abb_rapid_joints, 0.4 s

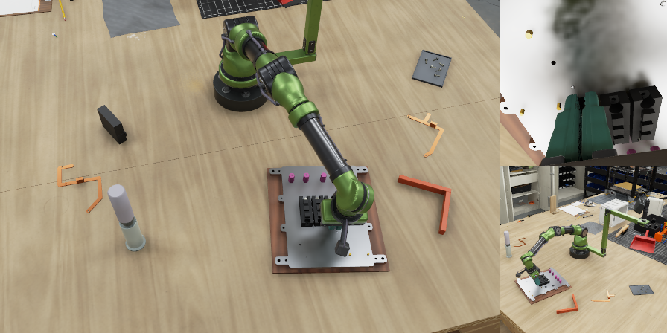R joints -1 67 22 42 -47 108 172, 530 101 47, -28 6 -96, -22 -98 0, 7. Camera 1047 -240 1033, -59 15 -79, 24 97 0
MoveAbsJ [-0.7,66.5,21.6,42.1,-46.9,107.7,172.4], vmax, fine, tool0;
g_MoveTo 6.7;

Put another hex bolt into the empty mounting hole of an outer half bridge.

g_MoveTo 21.7;
